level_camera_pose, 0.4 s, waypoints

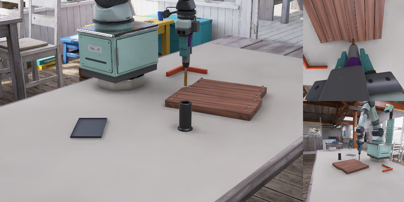R 120 410 1637, 0 100 0, -43 0 -90, 35. Camera 583, -1 34 94, 100 1 0
R530602659500600500457500410035

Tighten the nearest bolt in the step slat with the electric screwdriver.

R535602665500600500454499411025
